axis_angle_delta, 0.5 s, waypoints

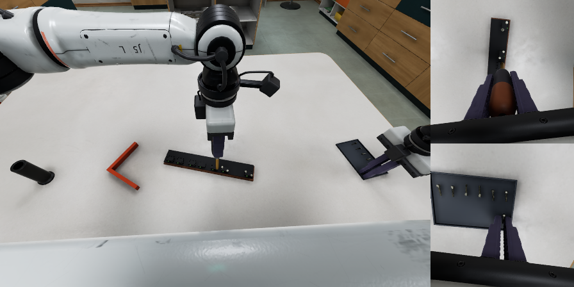R 338 -523 15, 0 0 -100, -99 -14 0, 7. L 373 -22 162, 0 0 -100, -100 0 0, 32. Base. Camera 141 -3 522, 56 -3 -83, -5 -100 0

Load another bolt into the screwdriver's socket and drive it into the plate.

right position: 0.0 0.0 0.0; gripper: 0.0
left position: 0.0 0.0 0.0; rotation: 0.95 -0.31 -0.01 0.1; gripper: 2.2
base: 0.0 0.0 0.0
